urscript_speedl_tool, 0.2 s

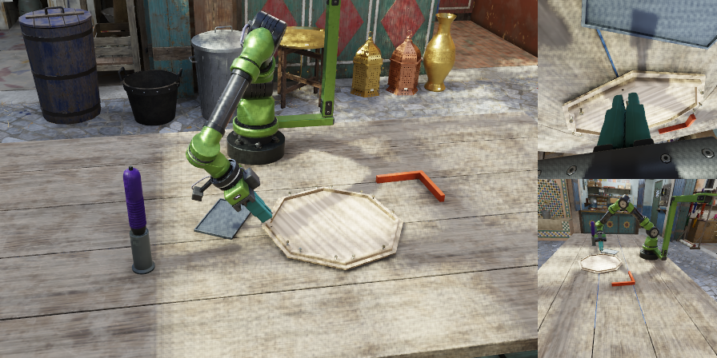R -6 711 1081, 58 80 14, -13 -8 99, 6. Camera 1527, 0 50 87, 100 -1 0

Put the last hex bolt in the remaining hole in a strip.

speedl(in_tool([0.021, -0.010, 0.033, -0.04, -0.04, 0.00]), a=5)
rq_move(255)
